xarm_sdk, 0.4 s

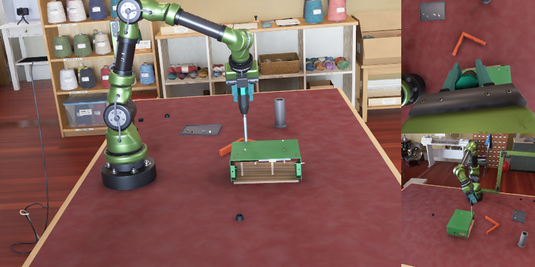R 368 70 227, 0 49 -87, 100 1 1, 36. Camera 380 -1506 680, -9 94 -34, 99 7 -8
arm.set_servo_cartesian([368.1, 69.8, 227.0, 179.5, -29.5, 90.7])
arm.set_gripper_position(324)

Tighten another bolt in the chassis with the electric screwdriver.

arm.set_servo_cartesian([368.6, 69.8, 221.4, 179.6, -29.6, 90.6])
arm.set_gripper_position(235)
